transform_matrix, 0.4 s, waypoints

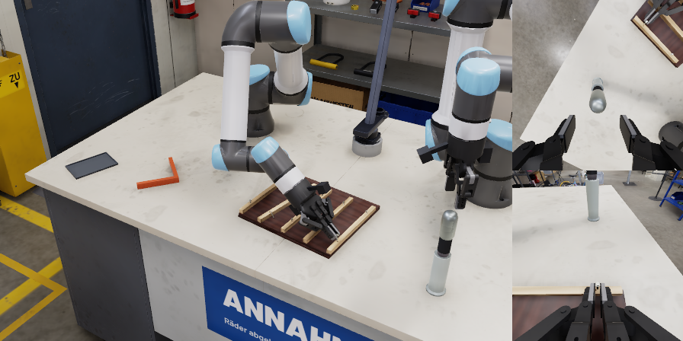R 524 119 55, 8 78 -62, 99 -10 0, 6. L 539 418 292, 0 0 -100, -83 -56 0, 62. Camera 1658 630 1026, -71 -46 -54, -54 84 -2
right matrix: 0.067 0.995 0.080 0.524 0.616 -0.104 0.781 0.119 0.785 -0.003 -0.620 0.055; gripper: 0.006
left matrix: 0.564 -0.826 -0.003 0.539 -0.826 -0.564 -0.002 0.418 0.000 0.004 -1.000 0.292; gripper: 0.062

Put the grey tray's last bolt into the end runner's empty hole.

right matrix: 0.066 0.995 0.078 0.521 0.616 -0.102 0.781 0.119 0.785 -0.004 -0.620 0.051
